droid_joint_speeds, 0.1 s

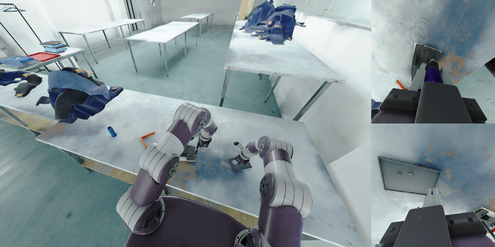R joints 5 61 24 65 24 29 100, 540 -184 57, 6 19 -98, -82 57 6, 2. L joints -20 45 11 89 -21 36 -34, 505 81 194, 9 19 -98, -93 -32 -15, 37. Torso joints 776. Base. Camera 22 24 894, 67 22 -71, 31 -95 0

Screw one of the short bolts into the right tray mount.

[0.05, -0.16, 0.22, -0.11, 0.81, 0.29, -1.21, 1.00, 0.21, -0.19, -0.07, 0.12, 1.06, -0.15, -1.10, 1.00, 0.000, 0.000, 0.000, 0.00]
